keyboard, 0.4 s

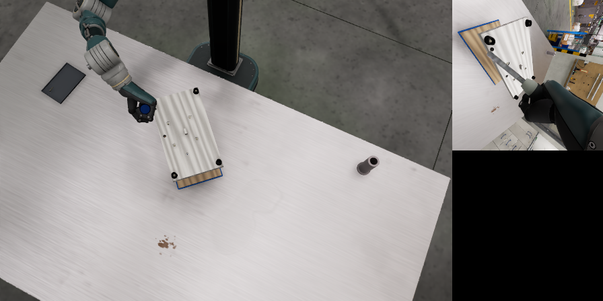R -239 1029 400, -7 58 -81, 93 34 16, 0, tips 35 65 102, 20 39 66, 5 37 66, -10 34 62, -22 33 58. Base. Camera 1310, 1 95 31, 100 -1 0

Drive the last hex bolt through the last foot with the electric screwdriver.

> a77 f56 s8 i6 e12 j8
